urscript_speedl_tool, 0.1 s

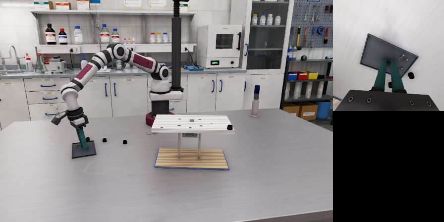R -363 433 936, 11 99 9, -64 0 76, 12. Camera 449, 0 28 96, 100 1 0

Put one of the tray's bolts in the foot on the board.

speedl(in_tool([0.000, 0.000, 0.000, 0.00, 0.00, 0.00]), a=5)
rq_move(255)
